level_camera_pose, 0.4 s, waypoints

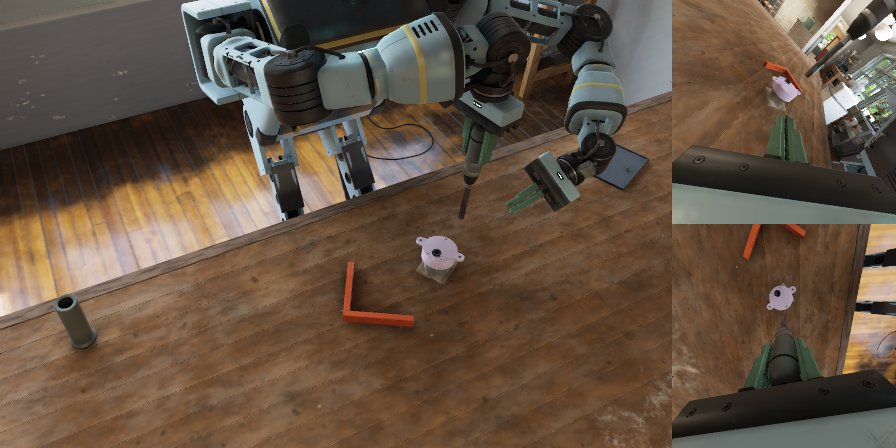R 250 684 844, 0 100 0, -59 0 81, 30. L 369 877 907, -84 28 -46, -54 -47 70, 2. Base. Camera 1727, 1 72 70, 100 -1 0
R563671461500600500441500581030 L592719477416528454446453570002 B500500500

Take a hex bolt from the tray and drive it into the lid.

R569676462500600500441500581000 L586722472413515453451476584003
